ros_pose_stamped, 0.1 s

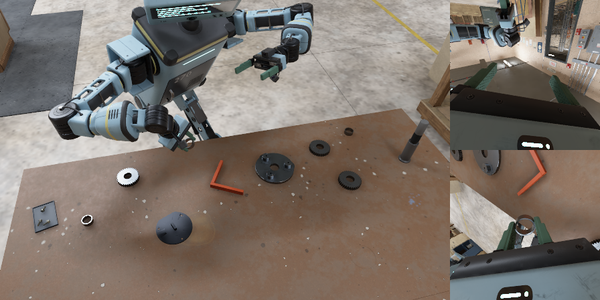R 422 -277 193, 1 51 -86, 9 -86 -50, 37. L 490 -38 411, 0 -100 0, 96 0 27, 110. Base. Camera 1146 -776 1078, -50 47 -73, 69 72 -1
right_pose: {position: {x: 0.4222, y: -0.2770, z: 0.1926}, orientation: {x: -0.964, y: -0.043, z: -0.016, w: 0.262}}
right_gripper: {position: 0.0374}
left_pose: {position: {x: 0.4902, y: -0.0383, z: 0.4109}, orientation: {x: 0.561, y: 0.430, z: -0.428, w: 0.563}}
left_gripper: {position: 0.1100}
base: {forward: 0.0000, left: 0.0000, turn_left: 0.000}

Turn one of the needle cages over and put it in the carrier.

right_pose: {position: {x: 0.4333, y: -0.2478, z: 0.2241}, orientation: {x: -0.939, y: -0.052, z: -0.024, w: 0.339}}
right_gripper: {position: 0.0253}
